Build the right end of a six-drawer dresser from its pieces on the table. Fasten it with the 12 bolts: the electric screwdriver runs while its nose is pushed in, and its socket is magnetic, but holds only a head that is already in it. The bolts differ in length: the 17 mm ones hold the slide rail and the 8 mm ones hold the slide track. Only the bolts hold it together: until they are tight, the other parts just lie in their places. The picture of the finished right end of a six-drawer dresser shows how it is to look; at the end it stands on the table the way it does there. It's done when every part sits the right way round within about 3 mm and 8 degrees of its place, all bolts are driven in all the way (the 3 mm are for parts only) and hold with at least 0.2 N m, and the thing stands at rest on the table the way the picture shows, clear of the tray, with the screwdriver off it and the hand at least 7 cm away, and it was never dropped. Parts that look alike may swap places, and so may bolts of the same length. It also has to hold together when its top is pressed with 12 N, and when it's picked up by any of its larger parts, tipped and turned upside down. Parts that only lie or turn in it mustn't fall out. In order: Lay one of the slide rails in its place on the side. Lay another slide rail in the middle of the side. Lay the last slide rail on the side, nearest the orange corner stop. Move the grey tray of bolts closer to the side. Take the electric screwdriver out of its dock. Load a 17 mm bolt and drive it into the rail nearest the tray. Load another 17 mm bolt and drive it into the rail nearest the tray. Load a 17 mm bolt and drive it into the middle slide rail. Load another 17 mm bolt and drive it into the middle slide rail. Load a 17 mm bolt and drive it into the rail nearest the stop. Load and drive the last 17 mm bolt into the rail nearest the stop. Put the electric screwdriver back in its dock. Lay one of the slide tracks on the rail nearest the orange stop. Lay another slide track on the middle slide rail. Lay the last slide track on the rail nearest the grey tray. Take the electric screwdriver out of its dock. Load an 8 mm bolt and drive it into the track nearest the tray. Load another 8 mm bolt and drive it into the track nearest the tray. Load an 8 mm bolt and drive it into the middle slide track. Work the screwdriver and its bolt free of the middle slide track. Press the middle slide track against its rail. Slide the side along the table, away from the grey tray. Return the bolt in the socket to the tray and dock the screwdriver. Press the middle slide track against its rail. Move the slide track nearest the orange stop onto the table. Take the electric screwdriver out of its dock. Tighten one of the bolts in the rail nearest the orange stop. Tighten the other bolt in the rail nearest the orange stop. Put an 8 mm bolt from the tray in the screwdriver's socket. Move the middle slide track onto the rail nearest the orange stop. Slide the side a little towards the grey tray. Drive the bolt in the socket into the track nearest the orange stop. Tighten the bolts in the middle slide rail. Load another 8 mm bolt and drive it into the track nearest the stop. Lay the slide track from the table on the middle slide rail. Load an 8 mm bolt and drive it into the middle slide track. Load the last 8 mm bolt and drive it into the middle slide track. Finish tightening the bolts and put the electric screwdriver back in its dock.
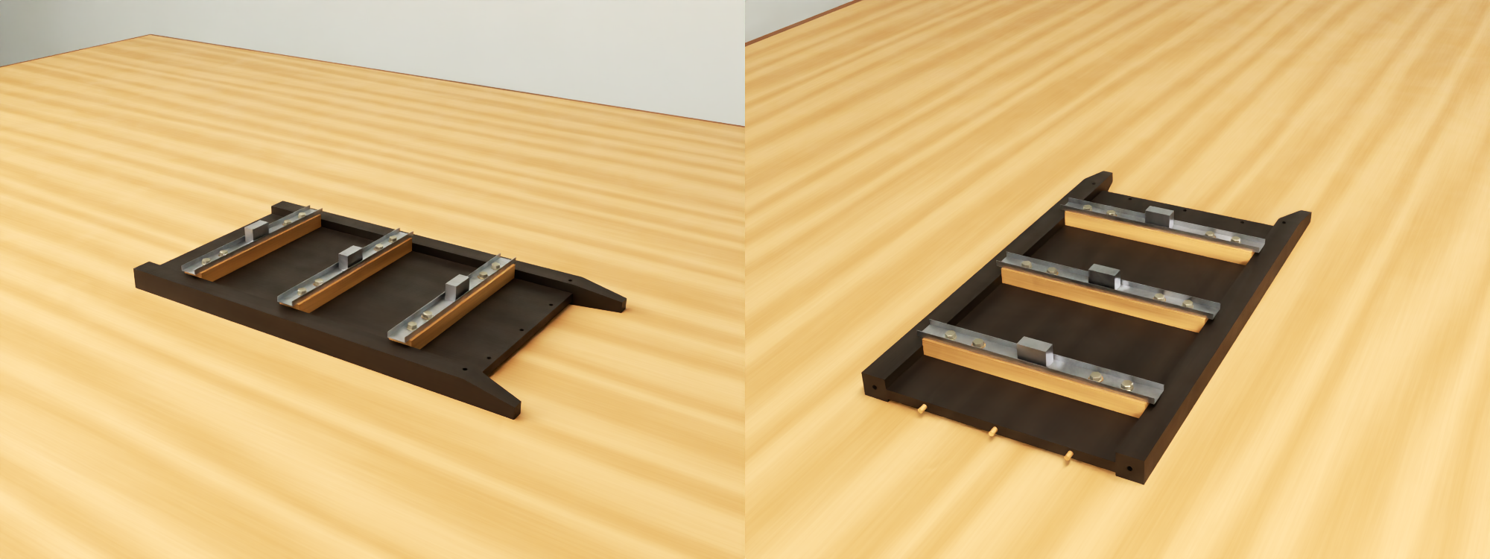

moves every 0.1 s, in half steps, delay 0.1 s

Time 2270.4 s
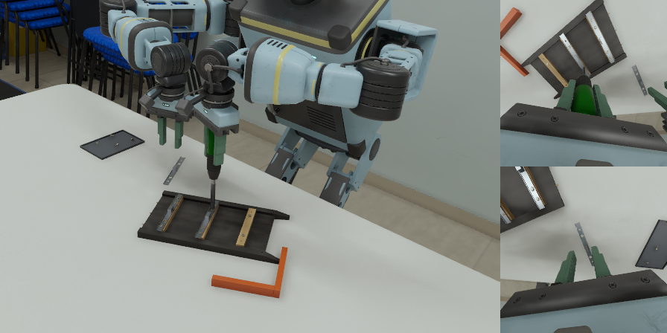C530 R459653536500600501405500531030e416593599 L487638495500600500448500585031e561584473

hold
hold
L500506500
hold
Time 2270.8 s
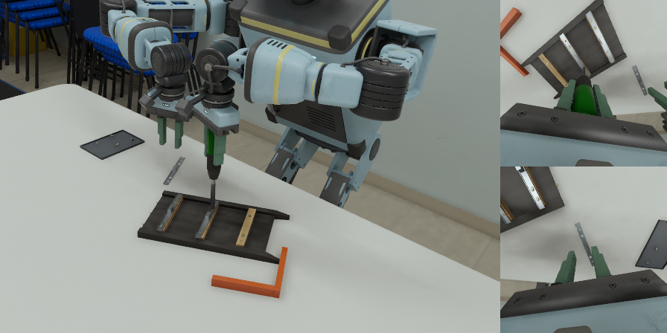C530 R459653536500600501405500531030e416593599 L487638495500600500448500585031e561584473

L502508499
L502510499
L502510499
L502510499
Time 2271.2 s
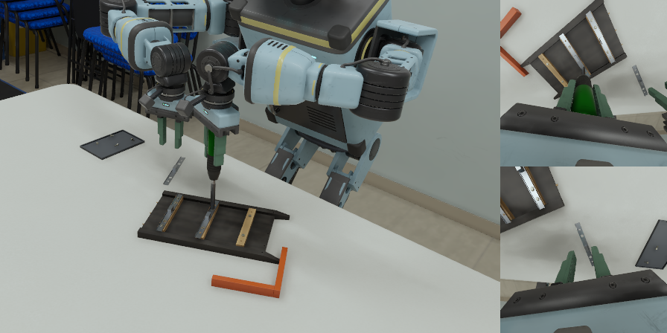C530 R459653536500600501405500531030e416593599 L487639495500600500448500585031e561584473

hold
L500508500
L500508500
hold
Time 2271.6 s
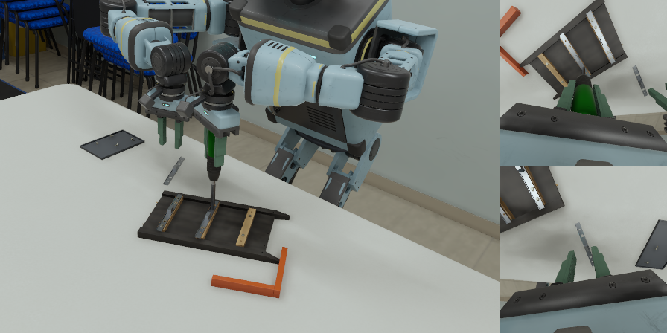C530 R459653536500600501405500531030e416593599 L487639495500600500447500585031e561584473

L500508497
hold
hold
hold
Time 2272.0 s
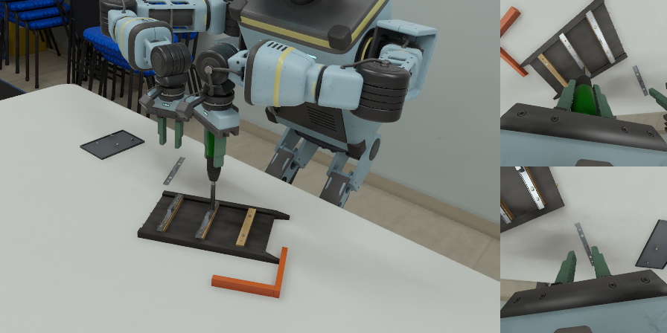C530 R459653536500600501405500531030e416593599 L487639494500600500448500585031e561584473

hold
hold
hold
L500506500
